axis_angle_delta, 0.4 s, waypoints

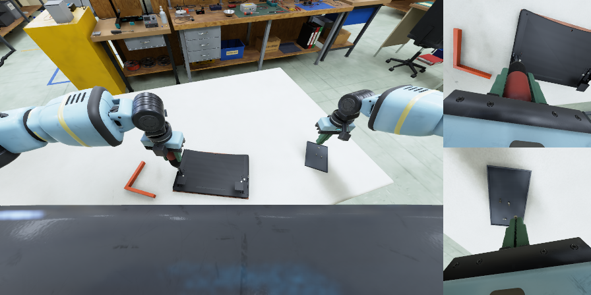R 536 -433 844, 0 0 -100, 5 100 0, 2. L 415 173 910, -2 0 -100, -10 -99 0, 36. Base. Head 0 56. Camera 151 0 1365, 56 0 -83, 0 -100 0

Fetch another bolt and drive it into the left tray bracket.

right position: 0.0 0.0 0.0; gripper: 0.0
left position: -0.1 0.0 -0.3; rotation: -0.45 0.03 -0.89 0.4; gripper: 0.0
base: 0.0 0.0 0.0
